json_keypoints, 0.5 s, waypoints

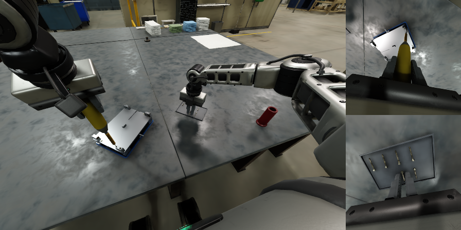R 505 -248 15, 0 1 -100, -73 -68 0, 11. L 382 104 248, 30 5 -95, -18 98 -1, 34. Base. Head -18 47. Camera 116 -25 458, 65 -21 -73, -31 -95 0
{"right": {"points": [505.4, -248.5, 135.2, 516.7, -236.9, 15.3, 493.8, -258.2, 15.1]}, "left": {"points": [346.1, 97.9, 362.4, 377.1, 130.1, 247.9, 386.7, 77.4, 248.2]}, "base": [0.0, 0.0, 0.000], "head": [-0.317, 0.818]}

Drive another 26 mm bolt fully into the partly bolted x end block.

{"right": {"points": [505.0, -248.2, 133.4, 516.2, -237.1, 13.4, 493.4, -258.5, 13.4]}, "left": {"points": [346.0, 97.0, 360.8, 380.1, 112.7, 246.3, 383.6, 93.0, 246.5]}, "head": [-0.316, 0.818]}
